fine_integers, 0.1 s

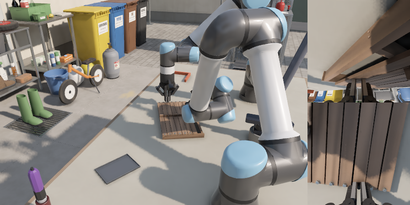R 488 -143 815, -1 -1 -100, 84 54 -1, 5. L 360 -106 811, 64 -37 -68, 50 87 0, 8. Camera 72 1046 1454, 34 -82 -47, -93 -38 -2
48758,-14340,81464,-15108,-27480,144,533,35977,-10615,81054,5969,22534,-2640,799

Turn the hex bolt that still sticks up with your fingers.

48782,-14335,81271,-15115,-27493,125,0,36001,-10615,79483,6093,22794,-2548,848
